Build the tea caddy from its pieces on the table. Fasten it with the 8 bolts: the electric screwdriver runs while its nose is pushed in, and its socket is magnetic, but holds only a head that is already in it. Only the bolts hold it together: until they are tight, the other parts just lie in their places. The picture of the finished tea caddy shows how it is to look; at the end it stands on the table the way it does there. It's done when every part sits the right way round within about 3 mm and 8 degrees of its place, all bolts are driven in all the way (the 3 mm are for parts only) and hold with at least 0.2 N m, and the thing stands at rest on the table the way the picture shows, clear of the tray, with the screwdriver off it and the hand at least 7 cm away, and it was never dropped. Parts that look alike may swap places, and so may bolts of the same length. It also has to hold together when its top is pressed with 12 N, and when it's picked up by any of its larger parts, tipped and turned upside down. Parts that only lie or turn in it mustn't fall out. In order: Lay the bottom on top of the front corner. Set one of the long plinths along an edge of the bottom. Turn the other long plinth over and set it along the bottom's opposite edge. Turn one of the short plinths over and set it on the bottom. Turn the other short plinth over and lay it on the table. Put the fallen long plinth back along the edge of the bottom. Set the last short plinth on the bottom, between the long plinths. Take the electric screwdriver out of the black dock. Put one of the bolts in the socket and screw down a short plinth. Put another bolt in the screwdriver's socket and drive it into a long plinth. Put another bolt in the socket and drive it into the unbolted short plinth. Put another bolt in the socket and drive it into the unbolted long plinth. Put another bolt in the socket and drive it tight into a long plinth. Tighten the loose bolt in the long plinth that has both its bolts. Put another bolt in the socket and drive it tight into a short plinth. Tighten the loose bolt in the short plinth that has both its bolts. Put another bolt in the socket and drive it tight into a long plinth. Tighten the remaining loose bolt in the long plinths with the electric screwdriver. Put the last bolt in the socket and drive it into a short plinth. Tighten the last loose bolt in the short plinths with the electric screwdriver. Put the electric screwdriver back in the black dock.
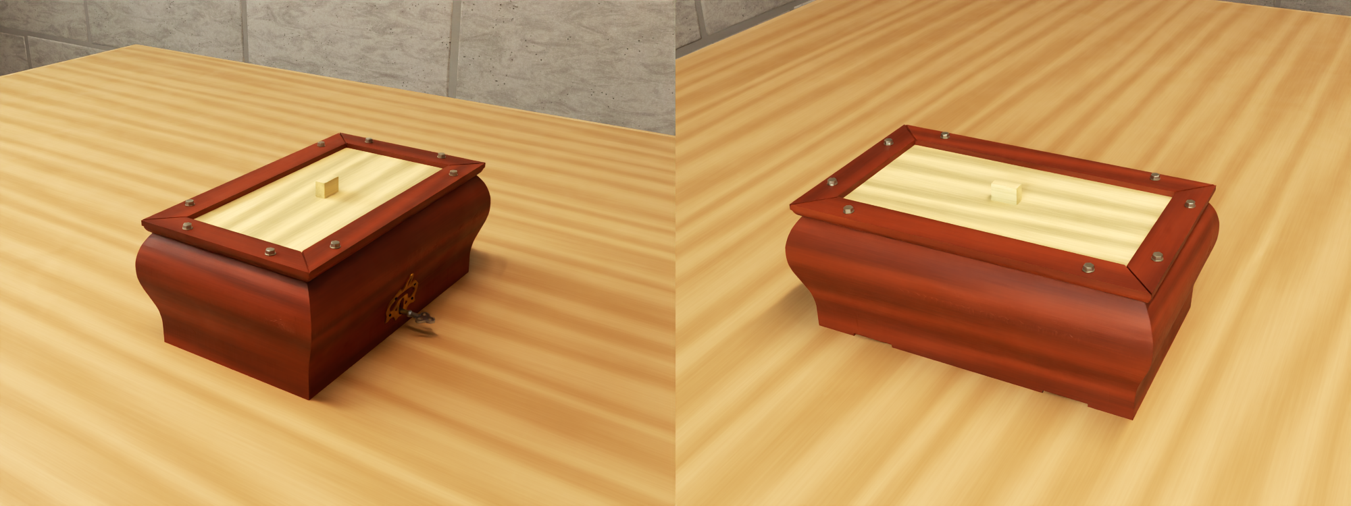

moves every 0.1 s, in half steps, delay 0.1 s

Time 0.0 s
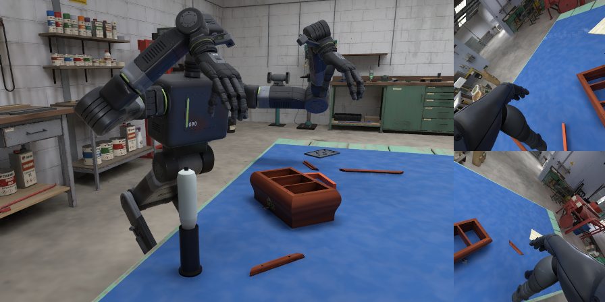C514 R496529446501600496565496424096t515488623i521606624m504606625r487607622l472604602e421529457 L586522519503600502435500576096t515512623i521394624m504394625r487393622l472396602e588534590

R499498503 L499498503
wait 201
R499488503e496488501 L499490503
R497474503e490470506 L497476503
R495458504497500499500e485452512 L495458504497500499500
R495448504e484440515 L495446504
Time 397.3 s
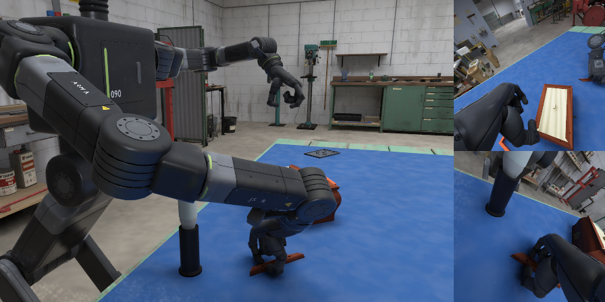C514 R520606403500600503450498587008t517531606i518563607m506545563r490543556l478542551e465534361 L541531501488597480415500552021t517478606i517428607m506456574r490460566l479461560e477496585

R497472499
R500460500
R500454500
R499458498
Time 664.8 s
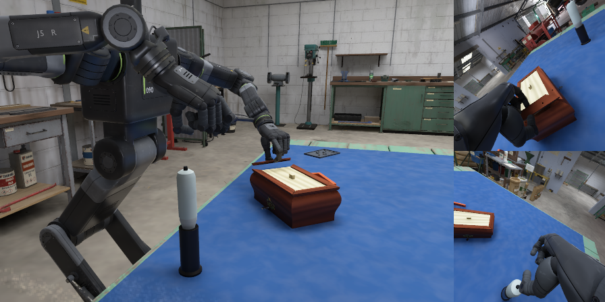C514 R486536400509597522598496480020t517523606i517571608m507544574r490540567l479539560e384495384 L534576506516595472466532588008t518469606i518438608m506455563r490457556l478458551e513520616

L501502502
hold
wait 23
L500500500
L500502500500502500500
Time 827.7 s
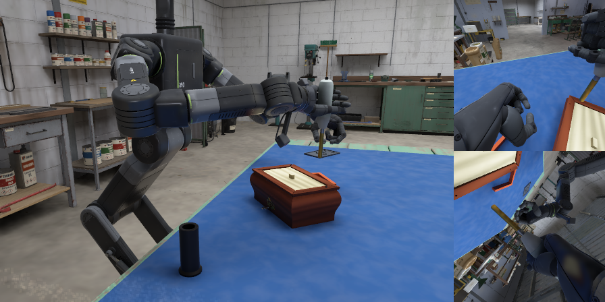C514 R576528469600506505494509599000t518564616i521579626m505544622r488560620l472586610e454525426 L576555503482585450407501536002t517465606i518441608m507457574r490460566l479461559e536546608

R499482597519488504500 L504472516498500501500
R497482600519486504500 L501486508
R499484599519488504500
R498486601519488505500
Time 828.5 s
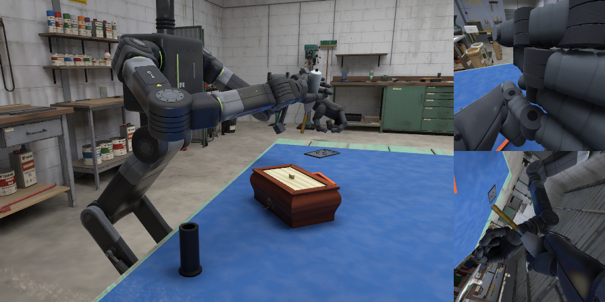C514 R576523509597507524478482596000t518564616i521579626m505544622r488560620l472586610e470530435 L577551506481584449407501536002t517465606i518441608m507457574r490460566l479461559e537544609

R498494539
R497498514503498501500i500500501m501490495
Ri500502501
Ri500501501
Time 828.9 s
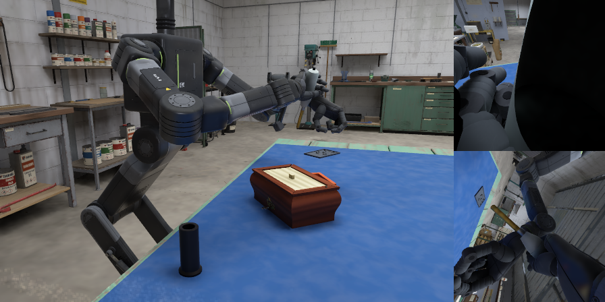C514 R576523516596506527475476594000t518564617i520577626m504544622r488560620l472586610e472531438 L577551506481583447407502536002t517465606i518441608m507457574r490460566l479461559e536545610

R497500503i501498500m501489494
Ri501497500
Rm501490494
Rm501490495
hold
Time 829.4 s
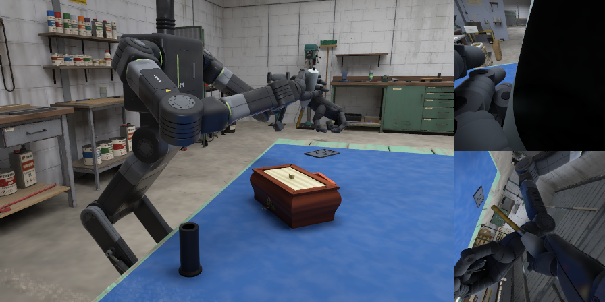C514 R576523517596506527475476594000t518564617i519577626m505543621r488560620l472586610e472532438 L577551506481583447407502536002t517465606i518441608m507457574r490460566l479461559e536545610

hold
Rm501490494 L497494497
hold
hold
Rm501491495
Rt501523484
hold
hold
hold
Ri502498500
Rm501491496
hold
hold
Ri501499501
hold
Ri501499500
Ri501498500
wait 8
Rt502523484
hold
hold
hold
hold
hold
hold
hold
Rm501490494
hold
hold
Rm501491495
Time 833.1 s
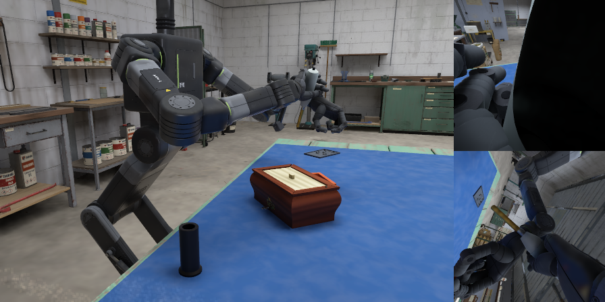C514 R576522517596506527475476594000t518564617i520577626m504544622r488560620l472586610e472532438 L577551506481583447407502536002t517465606i518441608m507457574r490460566l479461559e536545610

hold
hold
hold
Rm501491496
hold
hold
hold
hold
hold
hold
hold
hold
hold
hold
hold
hold
Rm501490494
hold
hold
hold
Rm501491496
hold
hold
hold
Rm501490494
hold
hold
Rm501491495
hold
hold
hold
hold
Rm501491496
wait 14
Ri502499500m501490494
hold
hold
hold
hold
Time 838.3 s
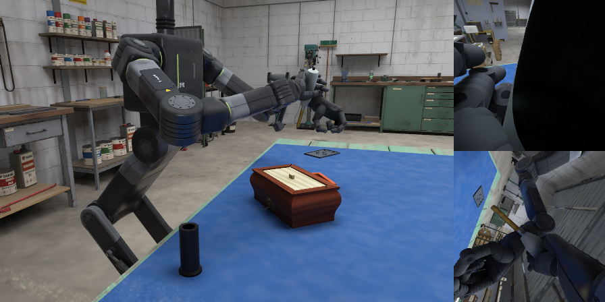C514 R576522517596506527475476594000t518564616i520577626m505543622r488560620l472586610e472532438 L577551506481583447407502536002t517465606i518441608m507457574r490460566l479461559e536545610

hold
hold
hold
Rm501491496
hold
hold
hold
Rm501490494
hold
hold
Rt502523484
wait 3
L498494501
Rm501491496 L498496505
L498496516
Rm501491495 L499494526
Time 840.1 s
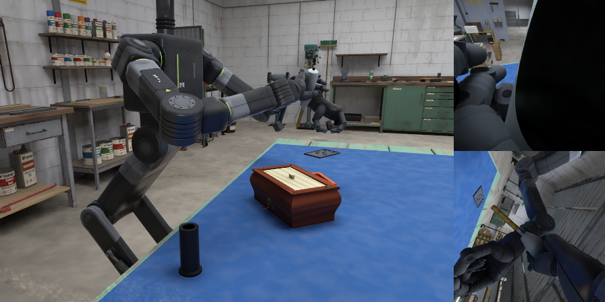C514 R576523517596506528475476594000t518565616i521579626m504544623r488560620l472586610e472532438 L577551507482583447407502536002t517465606i518441608m507457574r490460566l479461559e536545611

Ri501496500 L500494539
Ri500495500 L502500549
L502502561
L504500571504500500500e494486562
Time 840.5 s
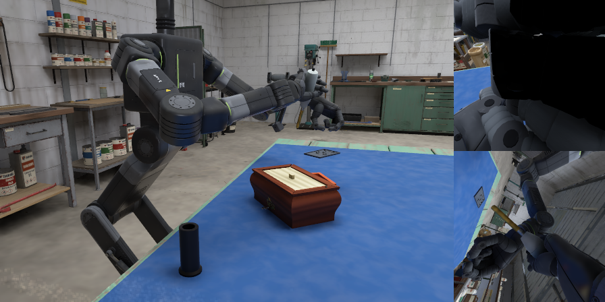C514 R576523517596506527475477594000t518565616i521579626m504543622r488560620l472586610e472532438 L578551517482584449407501536002t517465606i518441608m507457574r490460566l479461559e535545619

L504496582506500500500
L505496592507500497500
L504494599507500497500
L504492606508500499500
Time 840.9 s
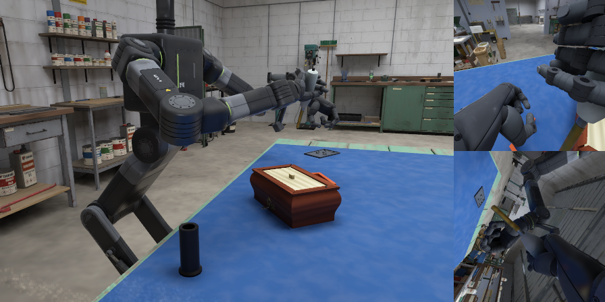C514 R576523517596506527475477594000t518565616i521579626m504543622r488560620l472586610e472532438 L579551535483586452406501535002t517465606i518441608m507457574r490460566l479461559e532541635

L502494606508502499500
L501498604507502497500
L501500603507500497500
Rt503523484 L501500603507500497500
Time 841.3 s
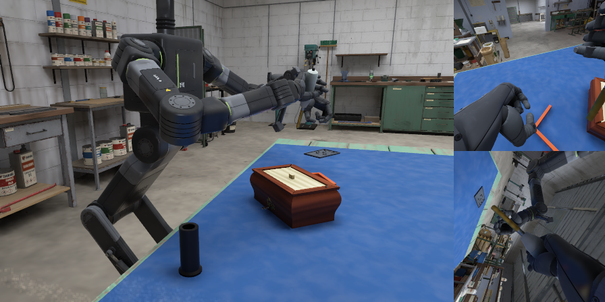C514 R576523517596506527475477594000t518565616i521579626m504543622r488560620l472586610e472532438 L580551556484589457407501536002t517465606i518441608m507457574r490460566l479461559e525534652

L500500607507500497500
L501498609507500497500
L501498609510500498500
L502498606510500498500
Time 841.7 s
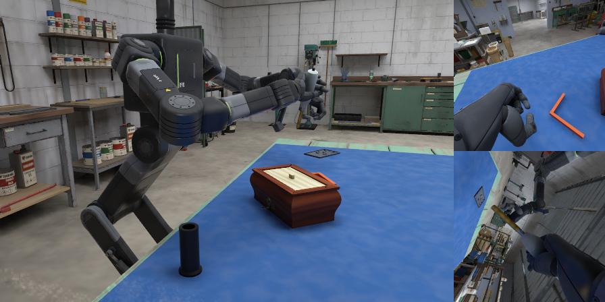C514 R576523517596506527475477594000t518565616i521579626m504543622r488560620l472586610e472532438 L581551579486592462406500535002t517465606i518441608m507457574r490460566l479461559e515523667

L501500604507500497500
L501500603507500497500
L499498592507500497500
L498498580506500498500
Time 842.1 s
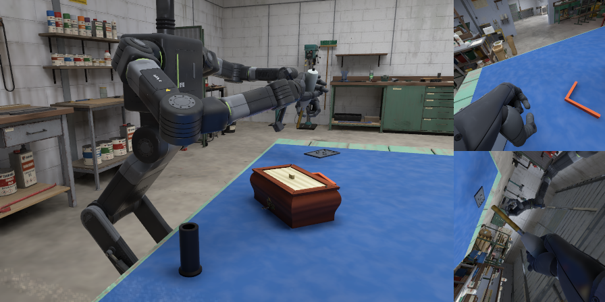C514 R576523517596506527475477594000t518565616i521579626m504543622r488560620l472586610e472532438 L581552600488594467407500536002t517465606i518441608m507457574r490460566l479461559e506505677

L499498558504500499500
L502500538504500499500
L500500517
L498500507
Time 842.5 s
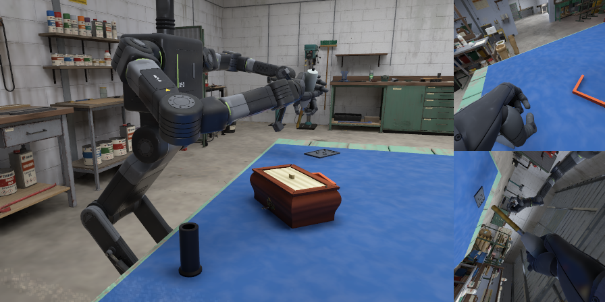C514 R576523517596506527475477594000t518565616i521579626m504543622r488560620l472586610e472532438 L582552609489595469407501536002t517465606i518441608m507457574r490460566l479461559e503495679

hold
hold
hold
Rm501491496
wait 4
Ri499496500
Rm501490494
hold
Rt502523484
hold
Rm501491496
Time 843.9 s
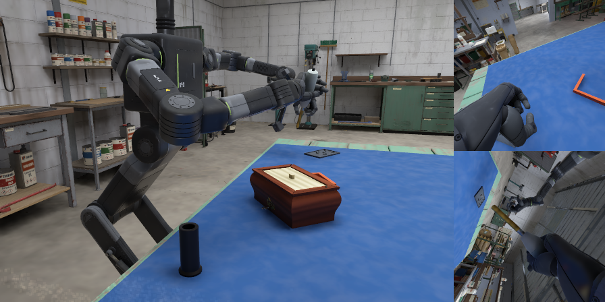C514 R576523517596506527475477594000t518565616i520579626m505543622r488560620l472586610e472532438 L582552609489595469407500536002t517465606i518441608m507457574r490460566l479461559e503494679

hold
hold
hold
Rm501490494
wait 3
Rm501491496
hold
hold
Rm501490494
hold
hold
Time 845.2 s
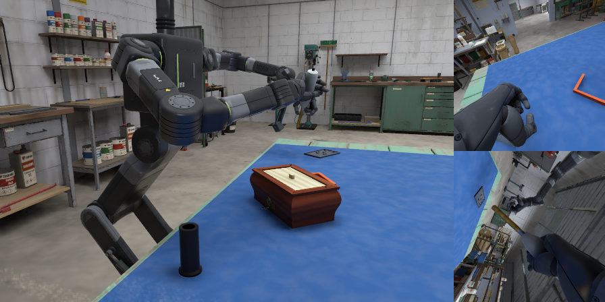C514 R576523517596506527475477594000t518565616i520579626m505543622r488560620l472586610e472532438 L582552609489595469407500536002t517465606i518441608m507457574r490460566l479461559e503494679

Rm501491496
Rt501523484i501496500
hold
Rm501490494
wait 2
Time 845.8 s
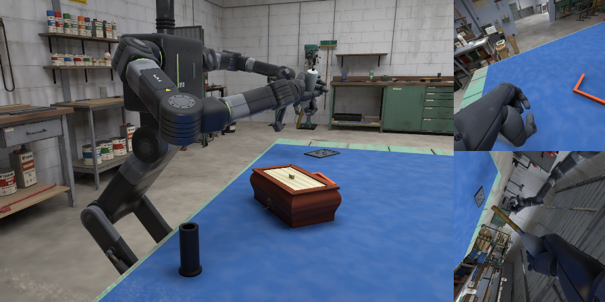C514 R576523517596506527475477594000t518565616i521579626m505543622r488560620l472586610e472532438 L582552609489595469407500536002t517465606i518441608m507457574r490460566l479461559e503494679

Rt502523484
Rm501491496
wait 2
Rm501490494
hold
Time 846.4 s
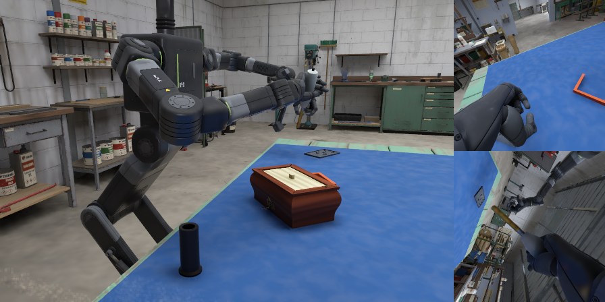C514 R576523517596506527475477594000t518565616i521579626m504544622r488560620l472586610e472532438 L582552609489595469407500536002t517465606i518441608m507457574r490460566l479461559e503494679

hold
Rm501491496
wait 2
Rm501490494
hold
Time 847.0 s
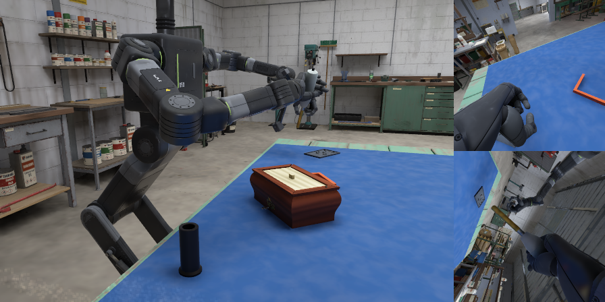C514 R576523517596506527475477594000t518565616i521579626m505543622r488560620l472586610e472532438 L582552609489595469407500536002t517465606i518441608m507457574r490460566l479461559e503494679

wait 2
R497496499m501491496
R497492503t502523484
R495488510503498501500
R495488519507498502500m501490494
